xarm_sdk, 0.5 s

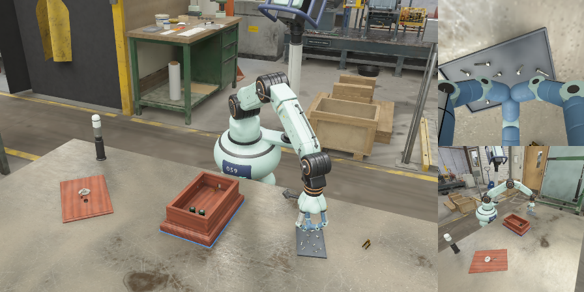R 442 422 48, -1 4 -100, -83 56 4, 0, tips 0 -10 132, 7 4 133, -5 3 130. Base. Camera 1561 542 907, -82 -34 -45, -39 92 2
arm.set_servo_cartesian([441.8, 422.0, 47.8, 178.0, 1.6, -124.3])
arm.set_gripper_position(0)
arm.move_thumb(0.0, -9.8, 132.4)
arm.move_index(7.4, 4.1, 132.6)
arm.move_middle(-5.0, 2.6, 130.4)
base.move(0.0, 0.0, 0.0)

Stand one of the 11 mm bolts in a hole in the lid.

arm.set_servo_cartesian([419.0, 328.0, 111.8, 177.9, -3.6, -133.2])
arm.move_thumb(0.0, -3.7, 128.0)
arm.move_index(-2.2, -1.4, 125.2)
arm.move_middle(2.1, -1.3, 125.4)
base.move(0.1, -0.1, 0.0)
